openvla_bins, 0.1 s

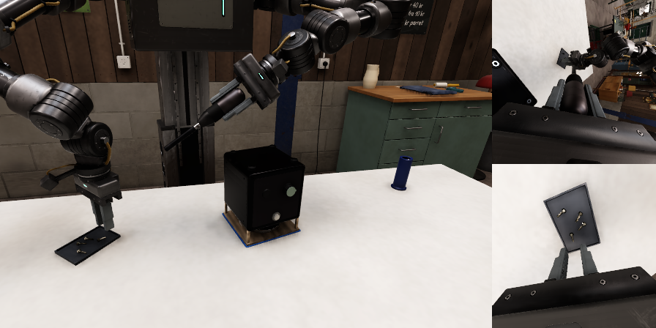R -335 137 669, -2 92 40, -81 -25 53, 24. L -54 -124 625, -80 60 -2, -60 -80 -4, 35. Base. Camera 447, 2 -92 -40

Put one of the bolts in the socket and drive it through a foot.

128 129 128 128 128 128 55 128 128 128 128 128 128 1 128 128 128
